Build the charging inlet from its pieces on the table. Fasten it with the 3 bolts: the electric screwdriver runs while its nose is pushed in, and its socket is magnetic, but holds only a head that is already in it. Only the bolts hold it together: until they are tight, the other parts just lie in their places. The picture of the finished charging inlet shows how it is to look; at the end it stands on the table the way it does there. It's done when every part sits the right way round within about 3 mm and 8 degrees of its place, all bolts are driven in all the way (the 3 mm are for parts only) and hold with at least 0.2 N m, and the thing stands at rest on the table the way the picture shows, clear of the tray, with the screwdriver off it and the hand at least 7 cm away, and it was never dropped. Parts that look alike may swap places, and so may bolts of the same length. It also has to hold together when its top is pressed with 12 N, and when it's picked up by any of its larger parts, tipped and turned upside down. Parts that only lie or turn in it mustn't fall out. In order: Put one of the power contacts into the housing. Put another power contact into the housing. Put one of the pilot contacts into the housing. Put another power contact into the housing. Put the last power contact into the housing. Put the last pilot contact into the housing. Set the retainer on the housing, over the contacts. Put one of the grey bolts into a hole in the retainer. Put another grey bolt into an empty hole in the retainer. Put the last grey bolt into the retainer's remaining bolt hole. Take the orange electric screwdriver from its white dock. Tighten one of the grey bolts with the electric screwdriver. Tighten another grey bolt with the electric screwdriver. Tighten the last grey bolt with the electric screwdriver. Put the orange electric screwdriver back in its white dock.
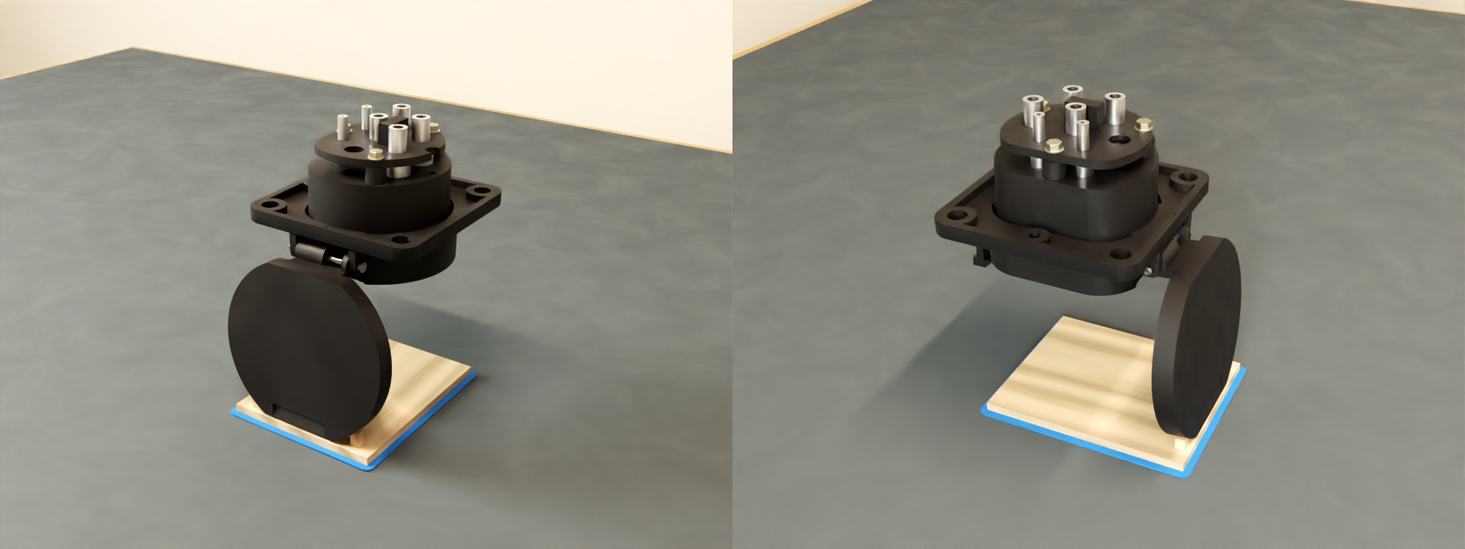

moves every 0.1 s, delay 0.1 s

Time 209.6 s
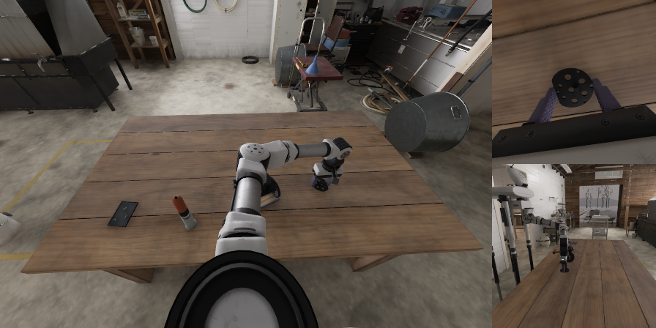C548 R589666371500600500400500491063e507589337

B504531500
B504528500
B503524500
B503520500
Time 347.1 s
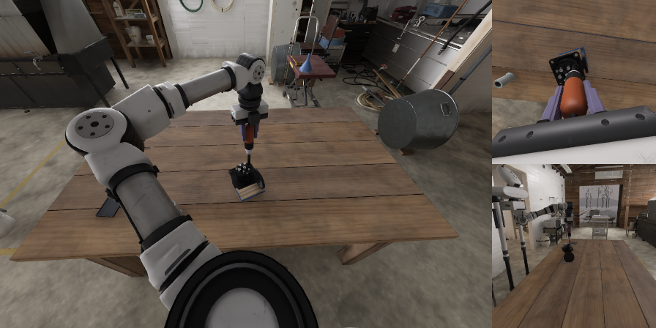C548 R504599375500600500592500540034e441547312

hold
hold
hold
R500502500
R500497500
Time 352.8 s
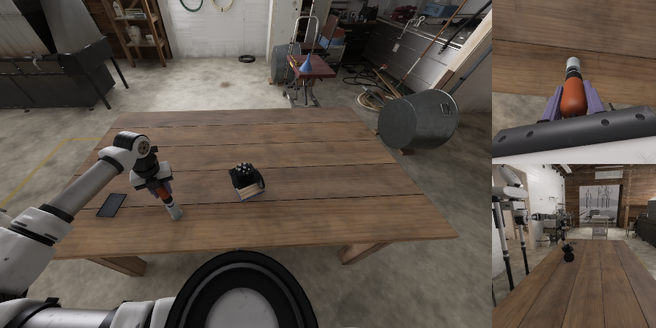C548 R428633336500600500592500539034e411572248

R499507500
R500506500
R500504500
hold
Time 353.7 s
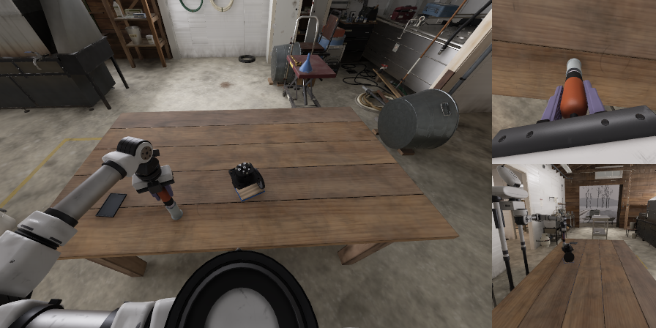C548 R428636336500600501592500539034e411573247

hold
hold
hold
R500499500
R500492500
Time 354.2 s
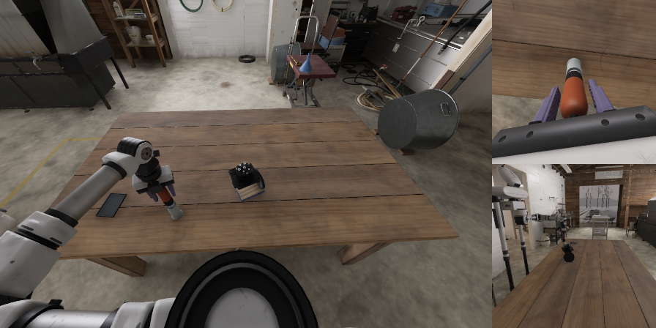C548 R428636336500600500592500539050e411573247

R501481500
R501468500
R501458500
R500456500
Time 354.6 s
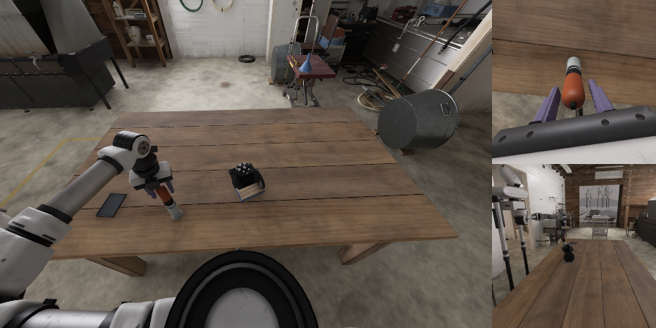C548 R428626336499600500592500539050e411567247

R500458500
R500467500
R500475500
R500486500
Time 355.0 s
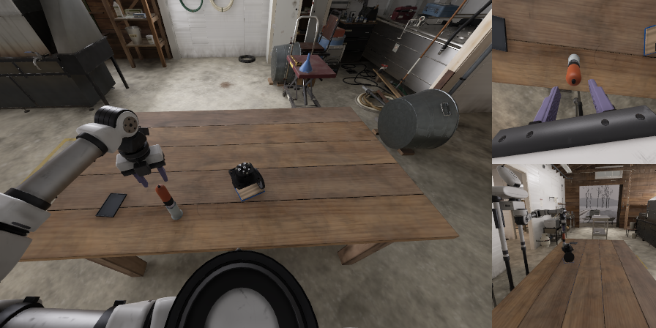C548 R428611336499600500592500539050e411560248

hold
hold
hold
hold
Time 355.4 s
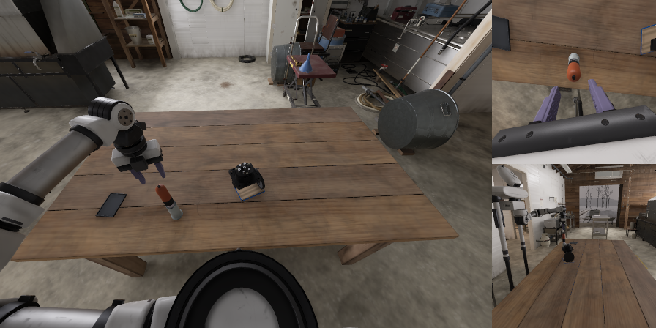C548 R428608336499600500592500539050e412559248

hold
hold
hold
hold
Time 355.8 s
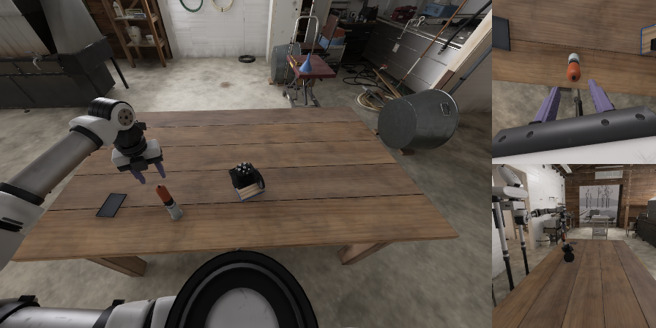C548 R428608336499600500592500539050e412559248

hold
hold
hold
hold
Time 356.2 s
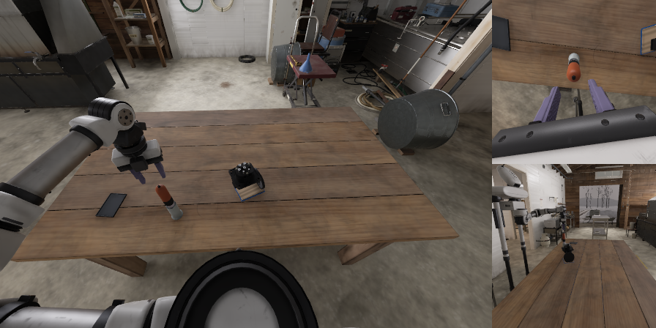C548 R428608336499600500592500539050e412559248

done
